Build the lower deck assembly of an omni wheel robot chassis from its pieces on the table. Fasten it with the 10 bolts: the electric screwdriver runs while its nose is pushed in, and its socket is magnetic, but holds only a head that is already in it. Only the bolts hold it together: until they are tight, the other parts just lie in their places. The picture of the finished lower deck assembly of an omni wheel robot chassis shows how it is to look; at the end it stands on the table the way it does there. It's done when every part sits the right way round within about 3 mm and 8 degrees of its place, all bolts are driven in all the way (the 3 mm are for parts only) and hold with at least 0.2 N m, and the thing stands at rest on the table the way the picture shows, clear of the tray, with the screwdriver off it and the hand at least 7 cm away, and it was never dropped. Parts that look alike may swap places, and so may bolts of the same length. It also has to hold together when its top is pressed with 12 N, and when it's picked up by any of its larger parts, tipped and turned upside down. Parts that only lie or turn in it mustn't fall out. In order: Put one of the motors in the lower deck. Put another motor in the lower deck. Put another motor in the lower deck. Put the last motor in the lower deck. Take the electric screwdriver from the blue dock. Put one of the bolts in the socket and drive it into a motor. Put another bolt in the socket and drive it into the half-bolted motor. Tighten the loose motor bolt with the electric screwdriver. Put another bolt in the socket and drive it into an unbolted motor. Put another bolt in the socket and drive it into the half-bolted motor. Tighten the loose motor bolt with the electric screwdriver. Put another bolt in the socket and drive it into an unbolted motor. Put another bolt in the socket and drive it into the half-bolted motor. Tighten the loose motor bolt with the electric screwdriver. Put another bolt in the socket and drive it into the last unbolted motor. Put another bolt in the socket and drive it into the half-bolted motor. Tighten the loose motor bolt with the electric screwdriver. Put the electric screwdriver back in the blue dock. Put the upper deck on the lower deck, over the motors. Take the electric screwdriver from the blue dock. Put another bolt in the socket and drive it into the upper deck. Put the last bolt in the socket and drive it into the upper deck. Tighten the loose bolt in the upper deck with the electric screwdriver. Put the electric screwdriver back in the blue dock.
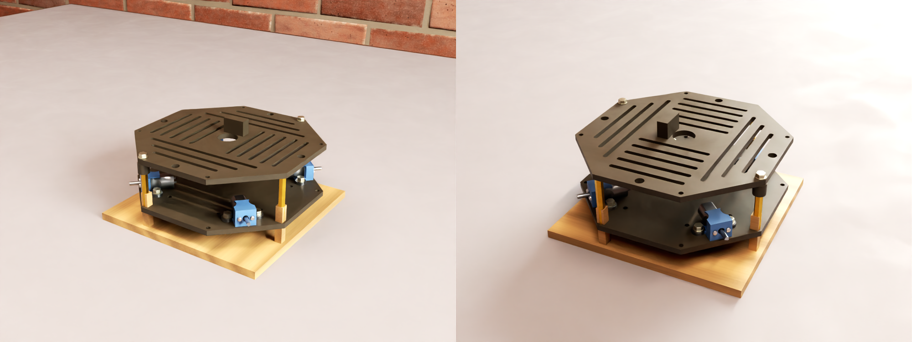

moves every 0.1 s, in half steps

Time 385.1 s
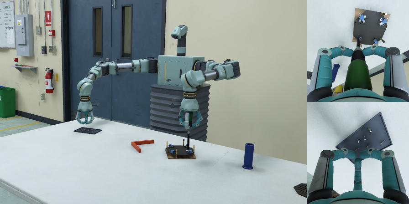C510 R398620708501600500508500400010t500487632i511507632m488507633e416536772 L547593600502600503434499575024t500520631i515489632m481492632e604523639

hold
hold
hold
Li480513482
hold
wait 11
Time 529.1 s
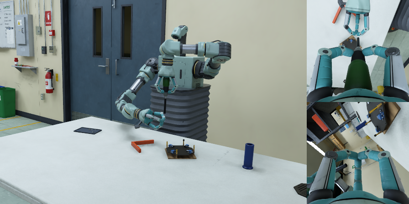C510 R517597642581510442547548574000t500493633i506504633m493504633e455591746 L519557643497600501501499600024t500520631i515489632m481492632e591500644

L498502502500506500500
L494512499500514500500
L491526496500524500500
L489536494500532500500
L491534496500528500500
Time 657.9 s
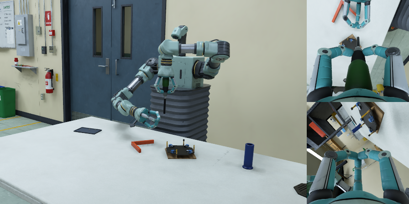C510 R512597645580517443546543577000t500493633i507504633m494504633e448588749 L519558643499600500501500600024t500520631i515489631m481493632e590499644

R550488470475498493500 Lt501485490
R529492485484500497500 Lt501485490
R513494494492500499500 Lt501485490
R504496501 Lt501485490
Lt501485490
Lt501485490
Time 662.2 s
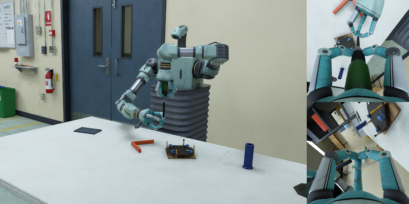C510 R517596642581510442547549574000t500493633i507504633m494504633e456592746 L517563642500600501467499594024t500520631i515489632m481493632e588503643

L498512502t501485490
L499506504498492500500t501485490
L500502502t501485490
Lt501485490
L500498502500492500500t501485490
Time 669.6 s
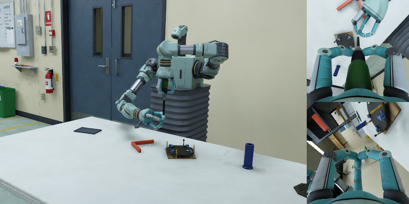C510 R517596642581510442547549574003t500490632i508505632m492504632e456592746 L518559639500600501459499591024t500520631i515489632m481493632e588501644

R494496511502500502500 L525558442t501485490
R484496519505500507500 L529576432503502496500t501485490
R465492536510500514500 L529588430t501485490
R443492555514500521500 L528594438503502496500t501485490i480514483
R424488574521500530500 L524594447t501485490
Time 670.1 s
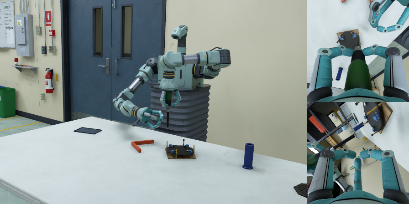C510 R513596646580518442544548576010t500487633i511507633m489506633e449588749 L523574626502600503460498592024t500520631i515489632m481493632e591510641

R409488585524500535500 L518592458500502498500t501485490
R404488592528500538500 L514582470t501485490
R401490596528498538500 L509570481t501485490
R403490596529498540500 L506550491500500500500t501485490
R403490596529498540500 L505530497t501485490
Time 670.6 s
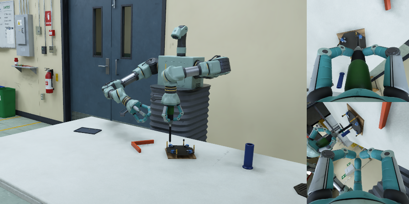C510 R494596663572546448532544584010t500487633i511507633m489506633e429570761 L525591620503600503461498592024t500520631i515489632m481493632e590519639

R403490596529500540500 L504514501t501485490
R401492598529500540500 Lt501485490
R401492600529500540500 Lt501485490
R401490600529500540500 Lt501485490
R403490598529500540500 Lt501485490
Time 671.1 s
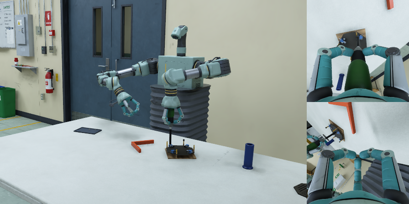C510 R474595682556573460522534592010t500487633i511507633m489506633e418552773 L526593619503600504460498592024t500520631i515489632m481493632e591521639

R403492596529498540500 Lt501485490
R404494594529498540500 Lt501485490
R402494594529498540500 Lt501485490
R404494594529500540500 Lt501485490
R404494594529500540500 Lt501485490
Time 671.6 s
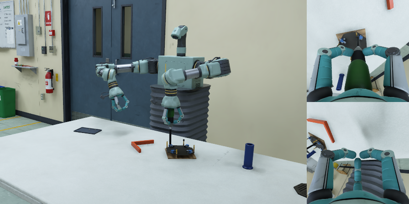C510 R454595701533591476514520597010t500487633i511507633m489506633e414539784 L526593619503600504460498592024t500520631i515489632m481493632e591521639

R404494592529500540500 Lt501485490m520510484
R404492590529500540500 Lt501485490
R411492586528500538500e499450526 Lt501485490
R421490577525500533500 Lt501485490
R438492560520500526500 Lt501485490
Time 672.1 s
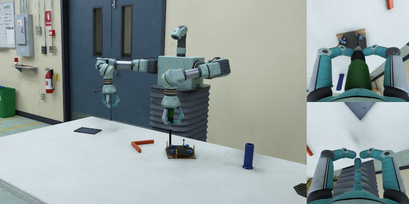C510 R435595719509599494511505599010t500487633i511507633m489506633e413529791 L526593619503600504460498592024t500520631i515489632m481493632e591521639

R458492543513500519500 Lt501485490
R477494524 Lt501485490
R490496512 Lt501485490
Lt501485490
Lt501485490
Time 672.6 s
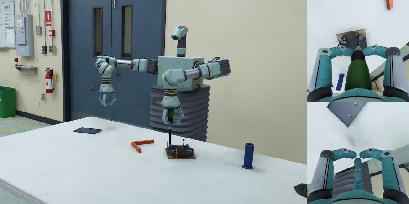C510 R429594725501600500511500599010t500487633i511507633m489506633e413526794 L526593619503600504460498592024t500520631i515489632m481493632e591521639

Lt501485490
Lt501485490
Lt501485490
Lt501485490
Lt501485490
Lt501485490
Lt501485490
Lt501485490
Lt501485490
Lt501485490
Lt501485490
Lt501485490
Lt501485490
Lt501485490
Lt501485490
Lt501485490
Lt501485490i480513483
Lt501485490
Lt501485490
Lt501485490
Lt501485490
Lt501485490
Lt501485490
Lt501485490
Lt501485490
Lt501485490
Lt501485490
Lt501485490
Lt501485490
Lt501485490
Lt501485490
Lt501485490
Lt501485490
Lt501485490
Lt501485490
Lt501485490
L502498502t501485490i480514483
L500500502t501485490
L500502502t501485490
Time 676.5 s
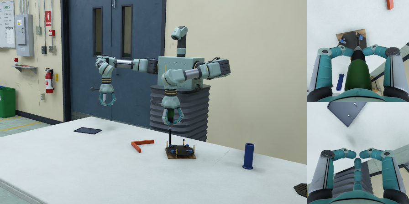C510 R429594725501600500511500599010t500487633i511507633m489506633e413526794 L525594619503600504460498592024t500520631i515489632m481493632e590521639

Lt501485490
Lt501485490
L502498502t501485490
Lt501485490
L504500503t501485490
L504502503t501485490
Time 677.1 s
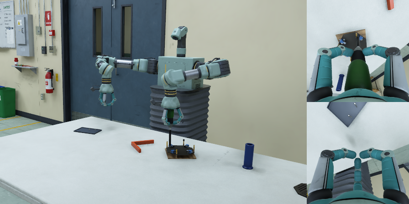C510 R429594725501600500511500599010t500487633i511507633m489506633e413526794 L525594620503600504461498592024t500520631i515489632m481493632e590522639

L504504503t501485490
Lt501485490
L502496502t501485490
Lt501485490
Lt501485490
Lt501485490
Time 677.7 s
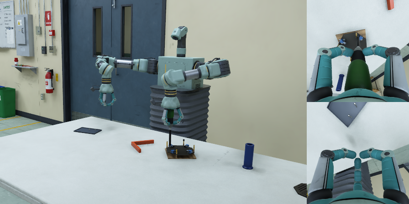C510 R429594725501600500511500599010t500487633i511507633m489506633e413526794 L525594620503600503460498592024t500520631i515489632m481493632e590522639

Lt501485490
Lt501485490
Lt501485490
Lt501485490i480514482
Lt501485490
Lt501485490
Lt501485490
Lt501485490
Lt501485490
Lt501485490
Lt501485490
Lt501485490
Lt501485490
Lt501485490
Lt501485490
Lt501485490
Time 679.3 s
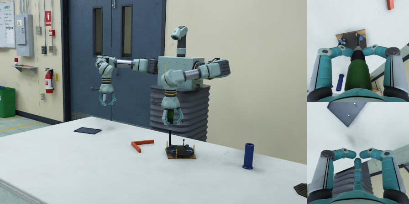C510 R429594725501600500511500599010t500487633i511507633m489506633e413526794 L525594620503600504460498592024t500520631i515489632m481493632e590522639

Lt501485490
Lt501485490
Lt501485490
Lt501485490
Lt501485490
Lt501485490
Lt501485490
Lt501485490
Lt501485490
Lt501485490
Lt501485490
Lt501485490
Lt501485490
Lt501485490
Lt501485490
Lt501485490
Lt501485490
Lt501485490
L502494502t501485490
L502494500t501485490
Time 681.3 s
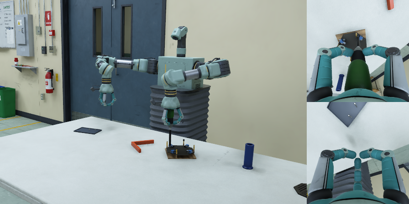C510 R429594725501600500511500599010t500487633i511507633m489506633e413526794 L525594620503600504460498592024t500520631i515489632m481493632e590522639

Lt501485490
L504494499t501485490
Lt501485490
L504496501t501485490
L502498502t501485490
L502500502t501485490
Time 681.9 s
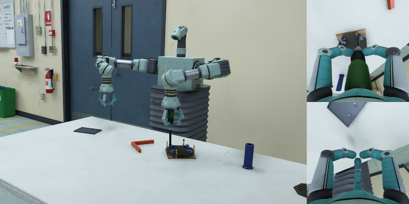C510 R429594725501600500511500599010t500487633i511507633m489506633e413526794 L526594619503600504460498592024t500520631i515489632m481493632e591522639

L502502502t501485490
L502502502t501485490
L502502502t501485490
L502502502t501485490
L502500500t501485490
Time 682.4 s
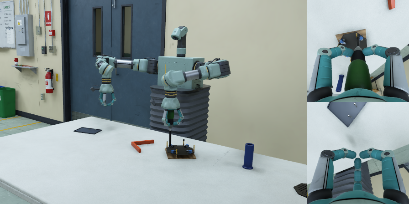C510 R429594725501600500511500599010t500487633i511507633m489506633e413526794 L526595619503600504461498592024t500520631i515489632m481493632e590522639

Lt501485490
Lt501485490
L501496504t501485490
Lt501485490
L501498504t501485490
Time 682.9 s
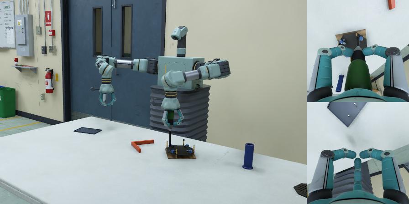C510 R429594725501600500511500599010t500487633i511507633m489506633e413526794 L526596619503600504461498592024t500520631i515489632m481493632e590523639

L500498502t501485490
Lt501485490
L502498500t501485490
Lt501485490
L504496499t501485490
L504496501t501485490
Lt501485490
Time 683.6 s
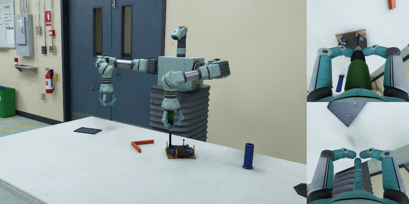C510 R429594725501600500511500599010t500487633i511507633m489506633e413526794 L526596619503600504460498592024t500520631i515489632m481493632e590523639

Lt501485490
L501496504t501485490
Lt501485490
L500496502t501485490
Lt501485490
L500498500t501485490
L502498498t501485490
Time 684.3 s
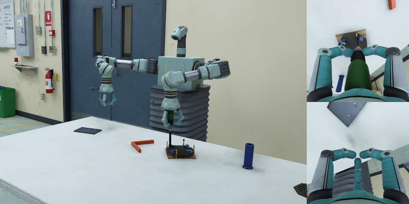C510 R429594725501600500511500599010t500487633i511507633m489506633e413526794 L525596619503600504460498592024t500520631i515489632m481493632e590523639

Lt501485490
L504498501t501485490
L504500503t501485490
Lt501485490
L501500504t501485490
Lt501485490
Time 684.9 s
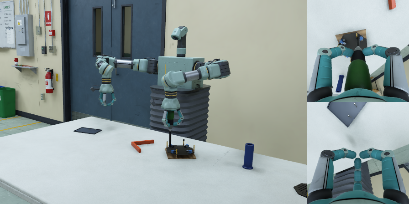C510 R429594725501600500511500599010t500487633i511507633m489506633e413526794 L526596619503600504460498592024t500520631i515489631m481493632e590523639

L502496502t501485490
L502498502t501485490
Lt501485490
Lt501485490
Lt501485490
Lt501485490
Lt501485490
Lt501485490
Lt501485490
Lt501485490
Lt501485490
Lt501485490
Lt501485490
Lt501485490i480515482
Lt501485490
Lt501485490
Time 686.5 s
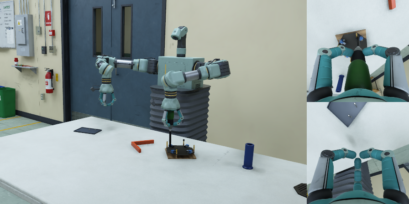C510 R429594725501600500511500599010t500487633i511507633m489506633e413526794 L525596619503600503461498592024t500520631i515489632m481493632e590523639

Lt501485490
Lt501485490
Lt501485490
Lt501485490
Lt501485490
Lt501485490
Lt501485490
Lt501485490
Lt501485490
Lt501485490
Lt501485490
Lt501485490
Lt501485490
Lt501485490
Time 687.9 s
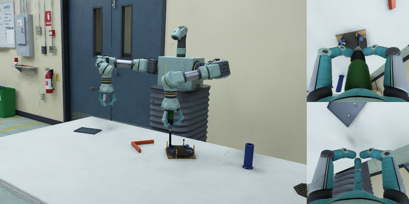C510 R429594725501600500511500599010t500487633i511507633m489506633e413526794 L525596619503600503461498592024t500520631i515489632m481493632e590523639

Lt501485490
Lt501485490
Lt501485490
Lt501485490
Lt501485490
L502502502t501485490
L502504502t501485490
L502508502t501485490
L502510502t501485490
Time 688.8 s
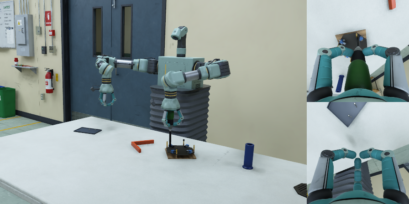C510 R429594725501600500511500599010t500487633i511507633m489506633e413526794 L525596619503600503460498592024t500520631i515489631m481493632e590523639

L502510502t501485490
Lt501485490
Lt501485490
L502506500t501485490
Lt501485490m521510484
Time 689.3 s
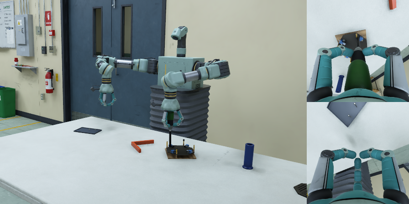C510 R429594725501600500511500599010t500487633i511507633m489506633e413526794 L525597619503600503460498592024t500520631i515489631m481493632e590523639

Lt501485490
L502506502t501484490
Lt501484490
Lt501485490
Lt501485490
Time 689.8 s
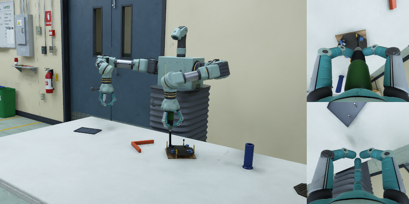C510 R429594725501600500511500599010t500487633i511507633m489506633e413526794 L525597619503600503460498592024t500520631i515489631m481493632e590523639

Lt501485490
Lt501485490
Lt501485490
Lt501485490
Lt501485490
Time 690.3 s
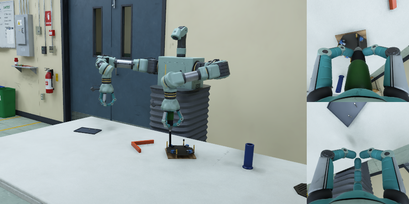C510 R429594725501600500511500599010t500487633i511507633m489506633e413526794 L525597619504600503460498592024t500520631i515489631m481493632e590523639

Lt501485490
Lt501485490
L502504500t501485490
Lt501485490
Lt501485490
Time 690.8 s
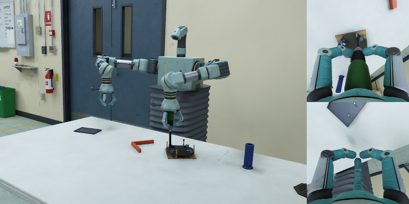C510 R429594725501600500511500599010t500487633i511507633m489506633e413526794 L525597619504600503460498592024t500520631i515489631m481493632e590523639

L504500501t501485490
L504496501t501485490
L504494501t501485490
L504494501t501484490
Lt501484490
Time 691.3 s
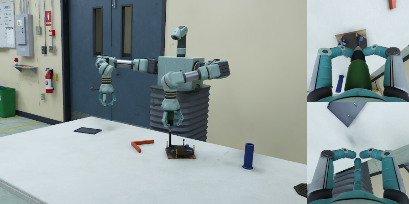C510 R429594725501600500511500599010t500487633i511507633m489506633e413526794 L525597619503600504460498592024t500520631i515489631m481493632e590523639

Lt501484490m521509484
L502496502t501485490
Lt501485490
Lt501485490
Lt501485490
Lt501485490
Lt501485490
Lt501485490m520510484
Lt501485490
Lt501485490
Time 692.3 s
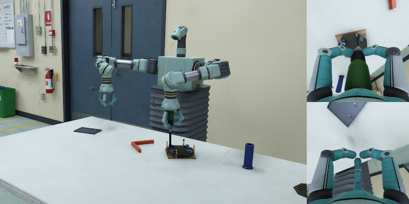C510 R429594725501600500511500599010t500487633i511507633m489506633e413526794 L526597619503600504460498592024t500520631i515489632m481493632e590523639

Lt501485490
Lt501485490
Lt501485490
Lt501485490
L502498500t500491495i487509491m512506492
Lt500499500i498501500m502501500
L502500502t500501500i501500500m499500500
L502502502t500502500i502499500m499499500
L502504502t500501499i501500499
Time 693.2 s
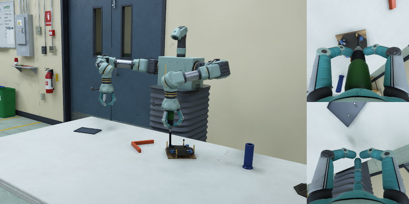C510 R429594725501600500511500599010t500487633i511507633m489506633e413526794 L525596619503600503461498592028t500523632i517488632m479492633e590523639

hold
hold
Lm501500499
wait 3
Lt500503500i503499500m498498500
hold
Lt500502500m498498499
Li502499500m499498500
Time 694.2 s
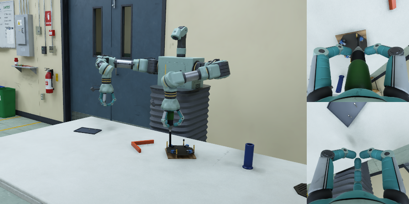C510 R429594725501600500511500599010t500487633i511507633m489506633e413526794 L525597619503600503461498592035t500526631i521487632m477489632e590523639

Lt500500501i502500500m500498500
hold
Li501500501m500498501
Li501500501
Lt500495500i497502500m505501500
Li496503500m505502500
Lt500495500i496503500m505503500
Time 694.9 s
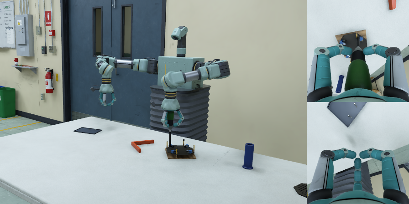C510 R429594725501600500511500599010t500487633i511507633m489506633e413526794 L525597619503600503461498592029t500522632i519489632m480488633e590523639

Lt500502500i496502500m500501500
Li496502500m500500499
Lt500497498i494503497m507504496
Lt500488494i485508489m517510489
Lt500482489i478513480m524514480
Lt500482489i477513479m525514479
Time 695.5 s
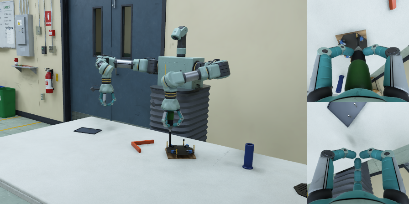C510 R429594725501600500511500599010t500487633i511507633m489506633e413526794 L525597619503600503461498592024t500521631i516491632m482490632e590523639

L504502503
L504506503
L504512503
L504516503
L504518501
L502518500i478513481
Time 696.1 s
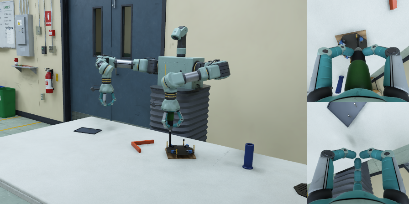C510 R429594725501600500511500599010t500487633i511507633m489506633e413526794 L525598619503600503460498592024t500520631i516491632m483489632e590524639

hold
hold
hold
hold
hold
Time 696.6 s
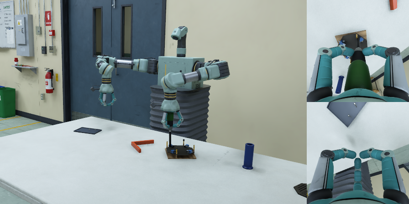C510 R429594725501600500511500599010t500487633i511507633m489506633e413526794 L525598619503600503460498592024t500520631i516491631m482489632e589524639

L506516501
hold
hold
Li478512481
hold
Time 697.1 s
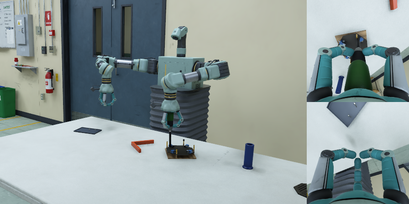C510 R429594725501600500511500599010t500487633i511507633m489506633e413526794 L525598619503600503460498592024t500520631i516491631m482489632e589524639

hold
L506516503
L504516501
hold
L504516501
